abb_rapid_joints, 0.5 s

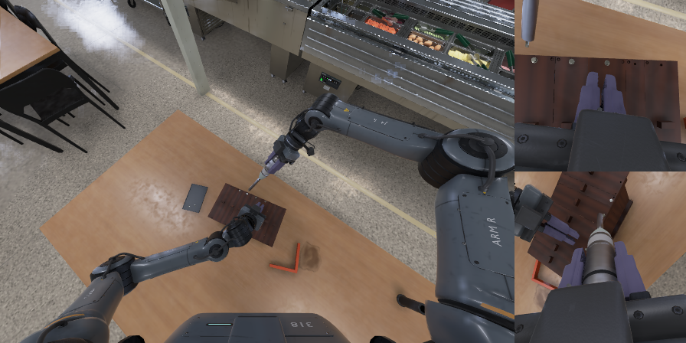R joints 88 28 -107 81 -56 37 48, 484 -51 329, -34 53 -78, 94 25 -23, 34. L joints 14 31 -75 115 16 -60 34, 355 -11 184, 55 -33 -77, -53 -85 0, 8. Torso joints 590. Base. Head 0 68. Camera 217 0 938, 37 0 -93, 0 -100 0
T_ROB_R: MoveAbsJ [87.8,27.5,-106.6,80.6,-56.1,36.6,48.4], vmax, fine, tool0;
T_ROB_R: g_MoveTo 33.6;
T_ROB_L: MoveAbsJ [13.9,31.4,-74.9,115.0,16.2,-59.6,33.7], vmax, fine, tool0;
T_ROB_L: g_MoveTo 7.7;
Set_torso [589.7];
Set_base [0.0,0.0,0.0];
Set_head [0.1,68.0];

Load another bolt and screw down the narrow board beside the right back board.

T_ROB_R: MoveAbsJ [94.9,27.3,-104.6,95.4,-66.0,20.7,68.3], vmax, fine, tool0;
T_ROB_R: g_MoveTo 0.0;
T_ROB_L: MoveAbsJ [13.8,31.4,-74.6,115.1,16.0,-59.6,33.9], vmax, fine, tool0;
T_ROB_L: g_MoveTo 8.8;
